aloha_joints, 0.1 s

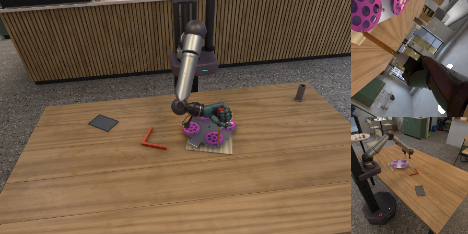R joints 2 61 -17 75 -85 -91 -43, 684 102 191, 76 63 -16, -65 76 -9, 0, tips 35 60 105, 20 34 72, 5 33 71, -9 30 67, -22 30 63. Torso joints 664. Base. Camera 1455 -187 877, -78 5 -62, 10 99 -4
[0.028, 1.063, -0.291, 1.310, -1.482, -1.586, -0.748, 0.00, 0.035, 0.060, 0.105, 0.020, 0.034, 0.072, 0.005, 0.033, 0.071, -0.009, 0.030, 0.067, -0.022, 0.030, 0.063, 0.664, 0.000, 0.000, 0.000]

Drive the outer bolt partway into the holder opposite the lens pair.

[0.026, 1.063, -0.293, 1.311, -1.483, -1.583, -0.746, 0.00, 0.034, 0.063, 0.103, 0.020, 0.046, 0.056, 0.006, 0.044, 0.058, -0.010, 0.041, 0.052, -0.021, 0.040, 0.048, 0.665, 0.000, 0.000, 0.000]
